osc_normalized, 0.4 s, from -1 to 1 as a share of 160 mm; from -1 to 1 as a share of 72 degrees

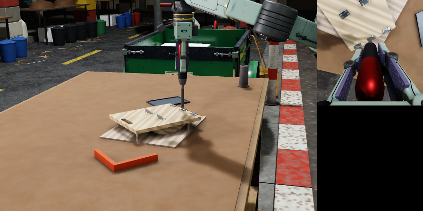R 709 98 199, 2 0 -100, 31 -95 0, 29. Base. Camera 386 1511 483, 27 -92 -28, -96 -27 -2

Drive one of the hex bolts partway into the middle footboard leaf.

[0.004, 0.006, -0.013, 0.000, 0.000, 0.000, 0.75, 0.000, 0.000, 0.000]
